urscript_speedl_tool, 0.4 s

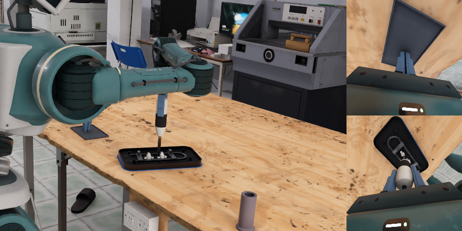R -10 418 1468, 0 100 0, -15 0 -99, 37. L -300 575 1721, -12 98 13, -73 0 -68, 2. Base. Camera 592, 2 28 96, 100 -6 0

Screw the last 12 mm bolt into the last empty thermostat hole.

speedl(in_tool([0.002, -0.002, -0.016, 0.00, 0.00, 0.00]), a=5) # right
rq_move(255) # right
speedl(in_tool([-0.007, 0.000, -0.045, 0.00, 0.00, 0.02]), a=5) # left
rq_move(249) # left
set_base([0.000, 0.000, 0.000])
